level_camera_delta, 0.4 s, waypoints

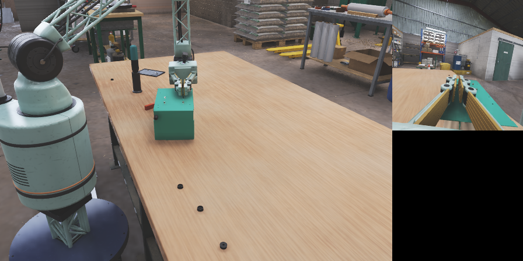R -48 389 1073, 3 1 -100, -100 3 -3, 6. Base. Camera 538, 0 46 89, 100 0 0

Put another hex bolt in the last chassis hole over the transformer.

R500503500500500500501 B500500500
